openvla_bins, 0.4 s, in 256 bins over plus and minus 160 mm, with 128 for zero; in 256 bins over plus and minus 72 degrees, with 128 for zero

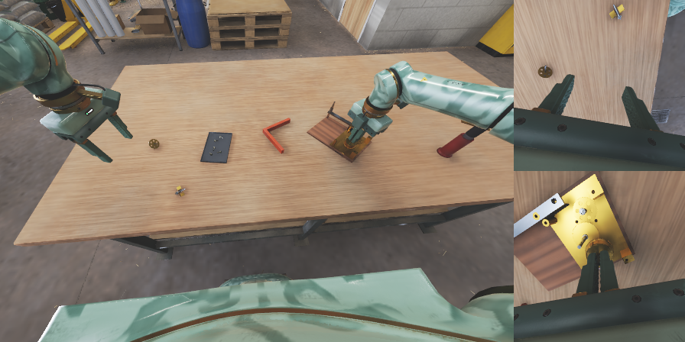R 343 -117 604, 4 48 88, 45 78 -44, 5. L -353 -64 430, 0 54 84, -23 82 -52, 70. Base. Camera 510, 0 -54 -84

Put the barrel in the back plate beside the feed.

129 130 132 128 128 128 0 128 128 128 128 128 128 162 128 128 128
